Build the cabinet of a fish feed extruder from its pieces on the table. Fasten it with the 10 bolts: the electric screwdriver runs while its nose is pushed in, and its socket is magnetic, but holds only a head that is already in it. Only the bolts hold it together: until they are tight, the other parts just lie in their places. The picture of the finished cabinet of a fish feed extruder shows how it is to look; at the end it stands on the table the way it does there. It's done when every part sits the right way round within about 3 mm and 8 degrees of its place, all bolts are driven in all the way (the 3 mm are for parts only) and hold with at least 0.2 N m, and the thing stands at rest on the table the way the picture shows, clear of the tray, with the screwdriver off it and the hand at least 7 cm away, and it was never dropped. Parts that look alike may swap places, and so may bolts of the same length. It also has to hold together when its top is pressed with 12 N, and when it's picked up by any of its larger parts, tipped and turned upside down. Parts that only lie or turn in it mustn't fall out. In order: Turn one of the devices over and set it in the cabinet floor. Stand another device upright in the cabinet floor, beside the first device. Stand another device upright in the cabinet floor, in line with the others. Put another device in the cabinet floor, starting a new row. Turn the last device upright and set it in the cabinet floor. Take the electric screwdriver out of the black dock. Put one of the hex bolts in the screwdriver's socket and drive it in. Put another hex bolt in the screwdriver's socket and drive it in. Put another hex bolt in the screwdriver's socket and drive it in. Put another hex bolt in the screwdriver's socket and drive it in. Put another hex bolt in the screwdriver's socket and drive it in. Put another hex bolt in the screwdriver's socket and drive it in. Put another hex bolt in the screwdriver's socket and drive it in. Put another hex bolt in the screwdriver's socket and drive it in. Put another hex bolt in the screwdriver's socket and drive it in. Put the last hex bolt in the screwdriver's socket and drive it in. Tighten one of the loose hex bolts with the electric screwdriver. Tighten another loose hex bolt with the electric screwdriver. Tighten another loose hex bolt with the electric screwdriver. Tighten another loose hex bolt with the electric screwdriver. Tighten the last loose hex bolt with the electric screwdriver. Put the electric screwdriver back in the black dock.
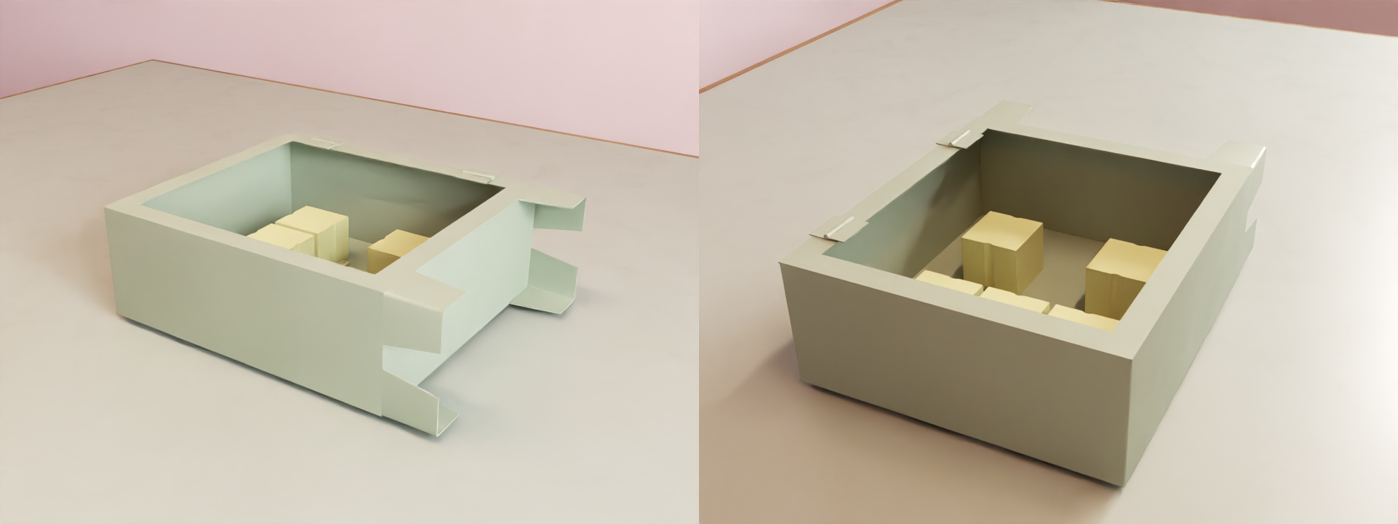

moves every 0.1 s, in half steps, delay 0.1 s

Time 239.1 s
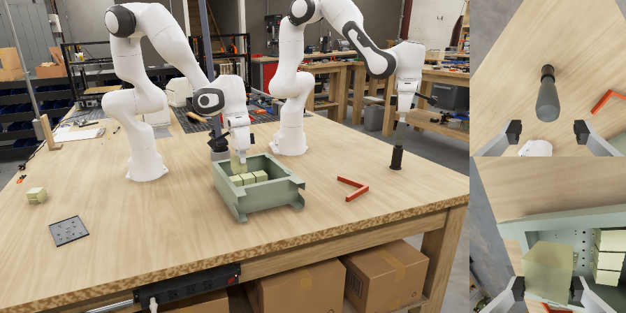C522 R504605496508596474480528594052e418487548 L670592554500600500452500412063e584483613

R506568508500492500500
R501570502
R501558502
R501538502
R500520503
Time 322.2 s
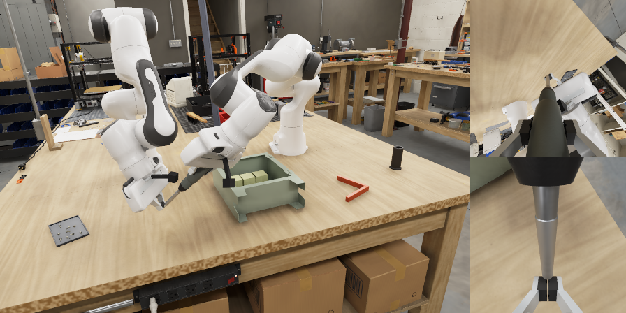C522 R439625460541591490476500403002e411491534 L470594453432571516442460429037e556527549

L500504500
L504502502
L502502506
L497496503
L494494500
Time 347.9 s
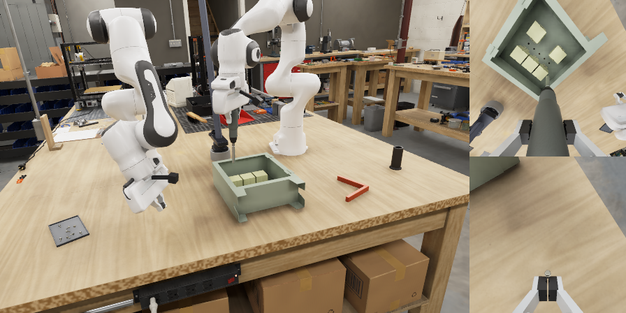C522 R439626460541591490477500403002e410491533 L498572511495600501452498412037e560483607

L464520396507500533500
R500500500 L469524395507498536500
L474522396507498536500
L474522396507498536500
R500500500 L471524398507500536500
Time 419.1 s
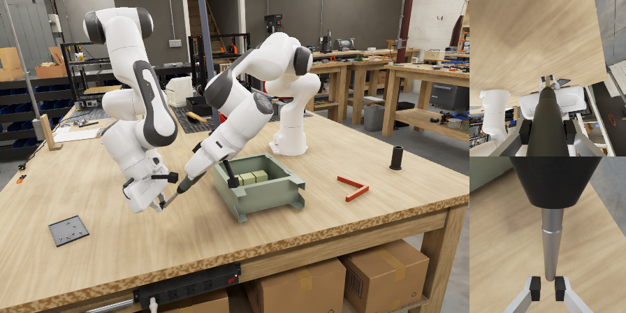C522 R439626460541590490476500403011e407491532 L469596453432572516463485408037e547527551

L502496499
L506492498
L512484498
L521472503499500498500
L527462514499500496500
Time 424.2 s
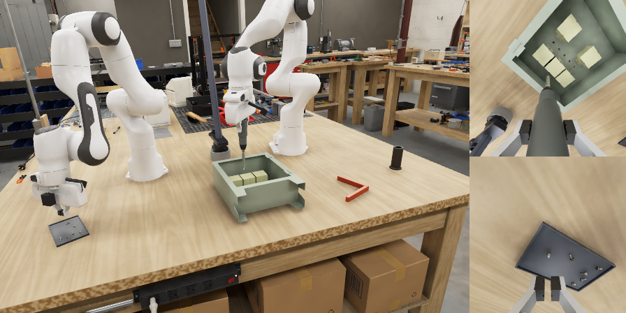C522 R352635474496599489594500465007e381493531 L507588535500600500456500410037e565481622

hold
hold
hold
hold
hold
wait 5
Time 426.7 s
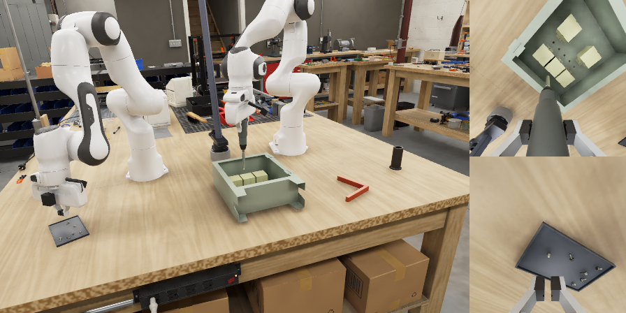C522 R352635474496599489594500465007e381493531 L507588535500600500456500410037e565481622

hold
hold
hold
hold
hold
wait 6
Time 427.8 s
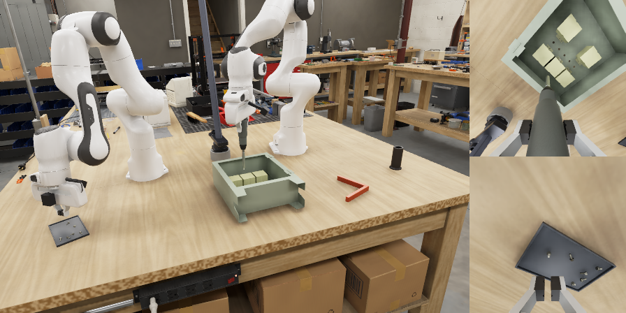C522 R352635474496599489594500465007e381493531 L507588535500600500456500410037e565481622

L500500500
L500508500
R500502500 L502518499
R499514498 L502528499
R499524496e479516481 L502532499
R499532496 L503536497
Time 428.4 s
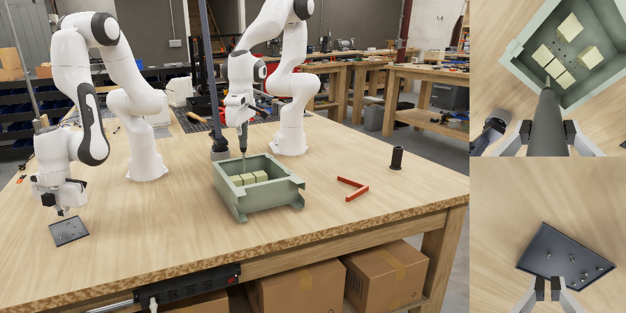C522 R352636473496599489594500465007e381493530 L507592534500600500456500410037e564481620

R499530493 L503534495
R500524497e479516484 L503528495
R500514500 L500520497
R500508500 L502512499
R502506499 L500508500
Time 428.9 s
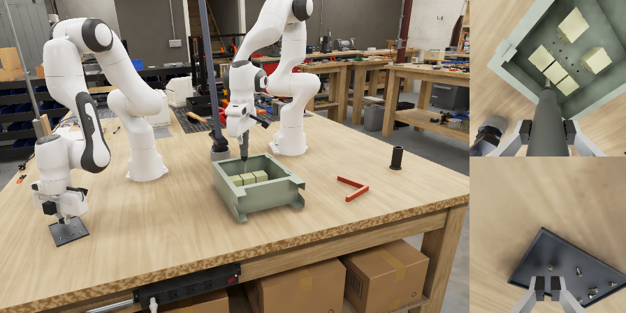C522 R351643473496599490594500465007e376498525 L507600533500600500456500410037e562482613

R500506500 L497502500
R500504500 L496500501
R500504500 L497500500
R498504501 L502500499
L504500499
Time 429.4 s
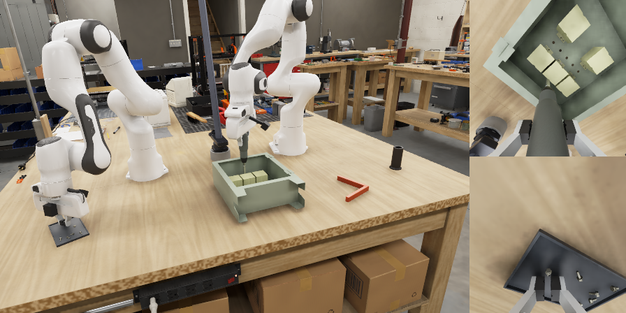C522 R352644472496599489594500465007e375499524 L507602533500600500456500410037e561482612

R500502500 L504498502
L500498503
R502502499 L497498503
hold
R502502499500500500493 L499500498
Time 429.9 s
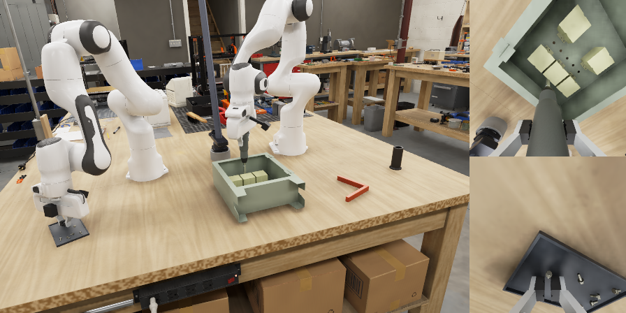C522 R352645473496599489594500465008e375499524 L507602534500600500456500410037e561482613

R500502500 L499502498
L500504500
L500502500
hold
hold
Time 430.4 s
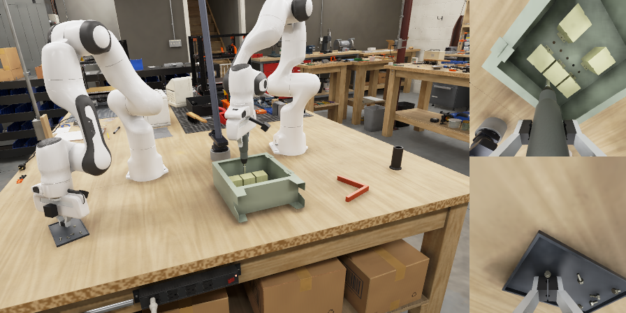C522 R352645472496599490594500465002e375499524 L507603534500600500456500410037e561482612

hold
hold
hold
hold
hold
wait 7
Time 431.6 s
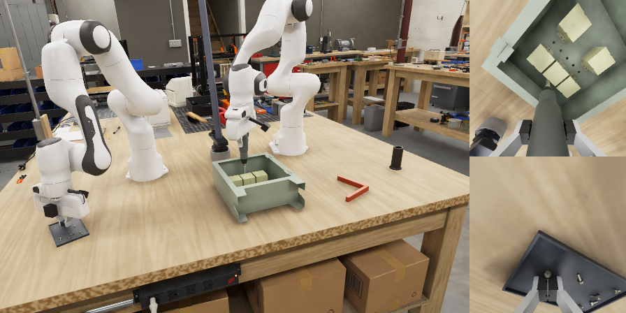C522 R352645472496599490594500465002e375499524 L507603534500600500456500410037e561482612

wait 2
R500498500 L500500500
R500490500 L500504500
R500474497 L500506500
R503460495 L499506498
R516454481502508496500 L500508500
R534458463503520495500 L500508500
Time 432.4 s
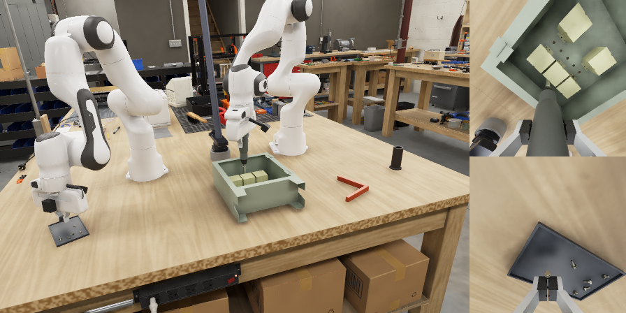C522 R352639472496599489594500465002e377496528 L507603533501600500456501410037e560482611

R550470442504528492500
R558484427505534490500 L503506500
R563492426507536489500
R572492431505538490500 L501506502
R583492443504538492500 L498506501
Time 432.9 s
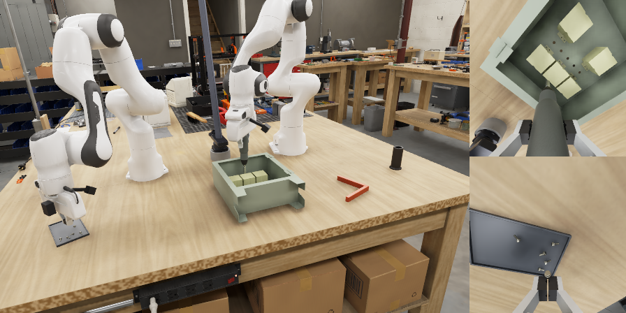C522 R366633455502600494579495438002e385494527 L507604533500600500456500410037e560482611

R594494459503538495500
R599494468503538495500 L500508500
R600494470503538495500
R598494477503538495500
R599490490502540493500
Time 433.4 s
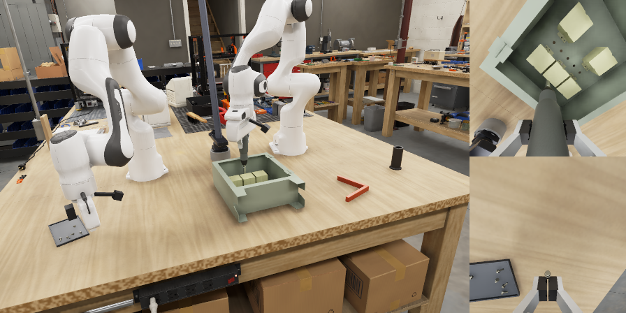C522 R392632445506600497551494414002e394496523 L507604533501600500456501410037e560482610

R598488501501540489500
R600490507502540487500
R601492514503540485500e532494512
R600488525503540479500
R592488537504540473500
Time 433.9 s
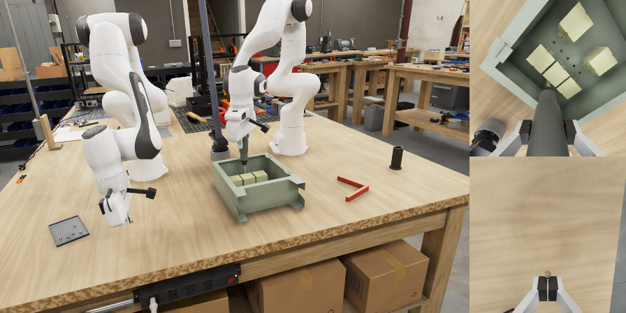C522 R418629447515599495514493401002e403495525 L507604533501600500456501410037e560482610

R581490549505538469500
R568492550505532469500 L500504500
R555494540505526472500 L500500500
R540496529506518479500 L500498500
R527496519504512486500 L500498500
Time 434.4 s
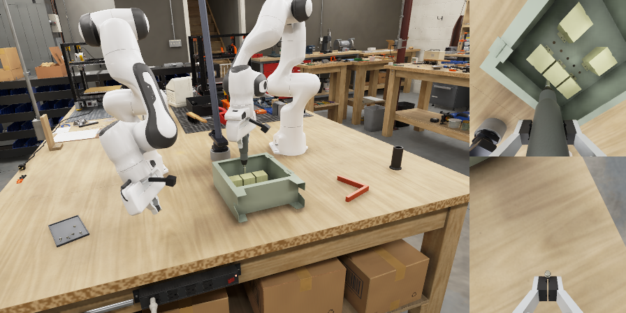C522 R437627458537592490481497402002e404492530 L507604533500600500456501410037e560482611

R515498511504506492500 L500498500
hold
R500500500
hold
hold
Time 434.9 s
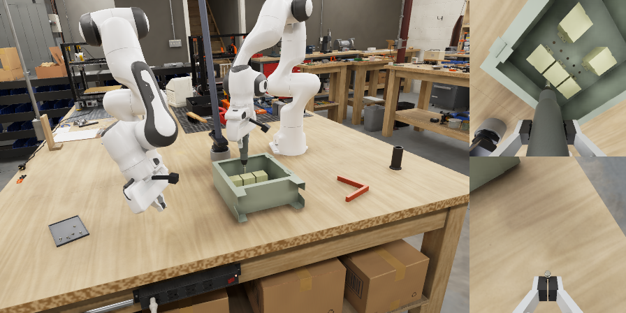C522 R440626460542590490477500403002e404491531 L507604533500600500456500410037e560482611

hold
hold
L500500500
L500504500
L500506500
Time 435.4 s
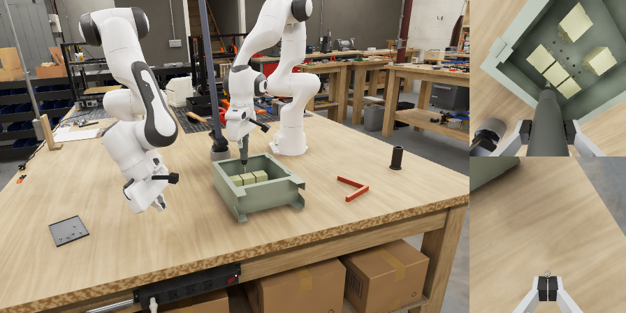C522 R440626460541590490477500403002e404492531 L507604533500600500456500410037e560482611

hold
L499506498
hold
L500506500
L500506500
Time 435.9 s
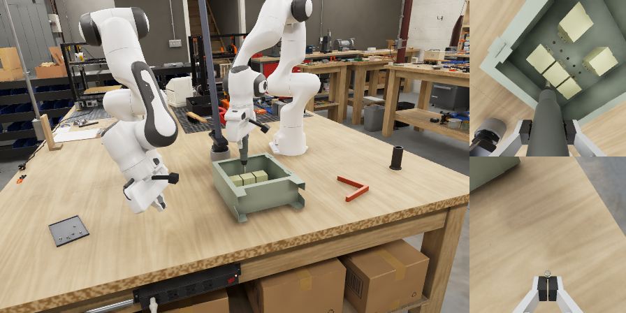C522 R440626460541590490477500403002e404492531 L507604533501600501456501410037e560482610

hold
L500506500
L500508500
hold
hold
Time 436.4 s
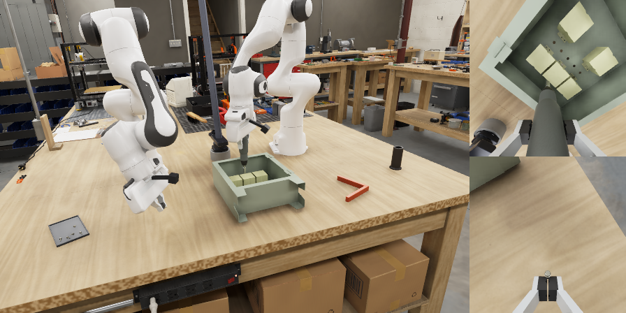C522 R440626460541590490477500403002e404492531 L507604533501600501456501410037e560482610

hold
hold
L500508500
hold
hold
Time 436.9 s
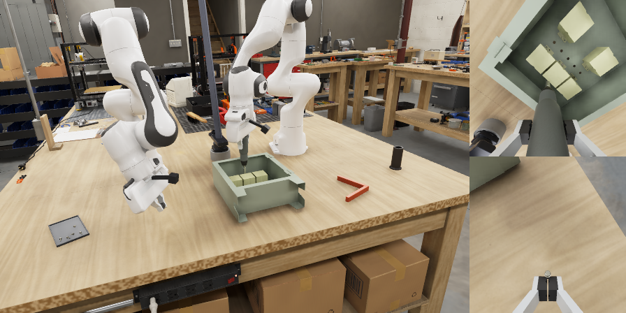C522 R440626460541590490477500403002e404492531 L507605533501600501456501410037e560482610

hold
hold
hold
hold
hold
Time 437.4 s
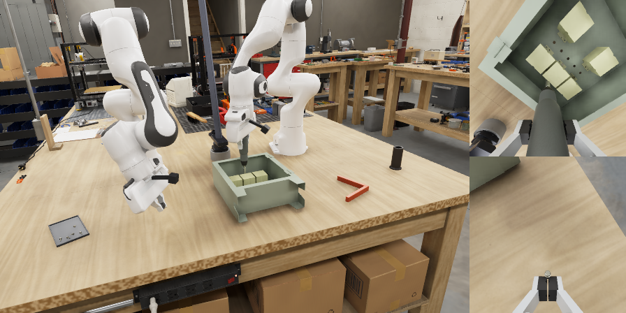C522 R440626460541590490477500403002e404492531 L507605533501600501456501410037e560482610

hold
hold
hold
hold
hold
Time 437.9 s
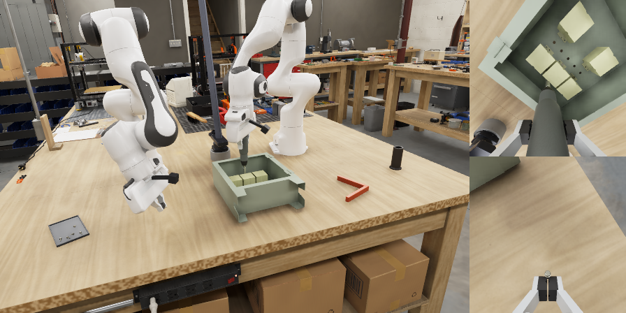C522 R440626460541590490477500403002e404492531 L507605533501600501456501410037e560482610

hold
hold
hold
hold
hold
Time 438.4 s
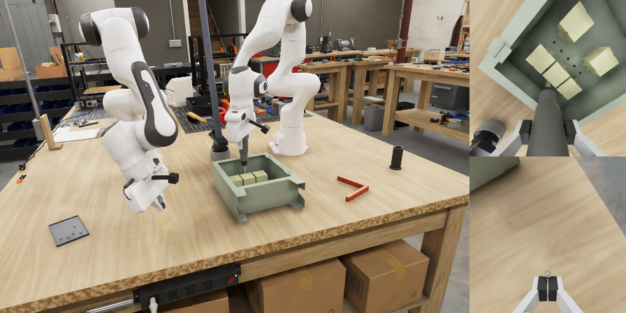C522 R440626460541590490477500403002e404492531 L507605533501600501456501410037e560482610

hold
hold
hold
hold
hold
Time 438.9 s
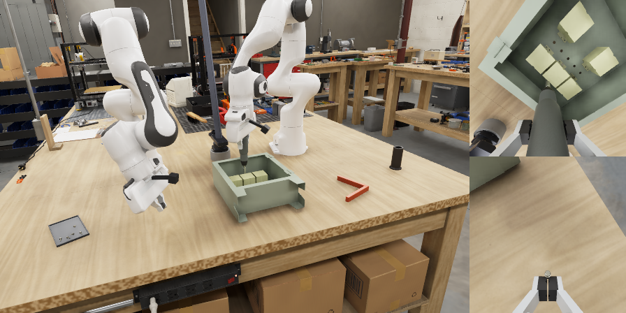C522 R440626460541590490477500403002e404492531 L507605533501600501456501410037e560482610

hold
hold
hold
hold
hold
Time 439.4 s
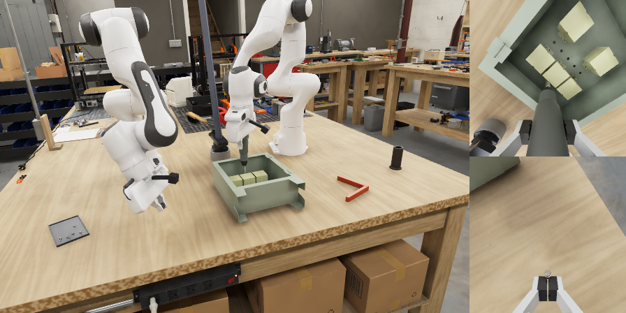C522 R440626460541590490477500403002e404492531 L507605533501600501456501410037e560482610

hold
hold
hold
hold
hold
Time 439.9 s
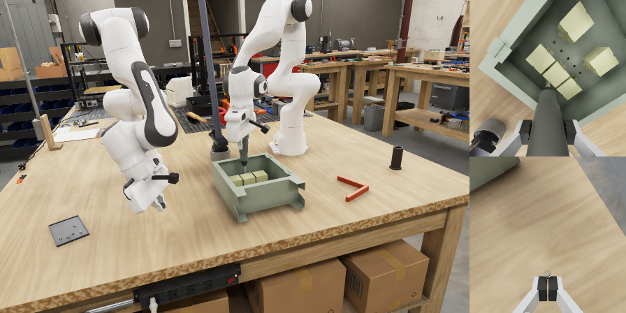C522 R440626460541590490477500403002e404492531 L507605533501600501456501410037e560482610

hold
hold
hold
hold
hold
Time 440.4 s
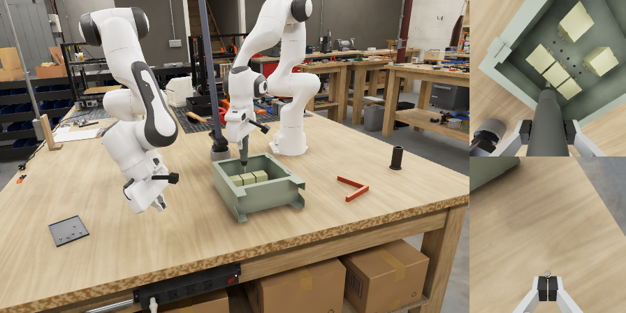C522 R440626460541590490477500403002e404492531 L507605533501600501456501410037e560482610

hold
hold
hold
hold
hold
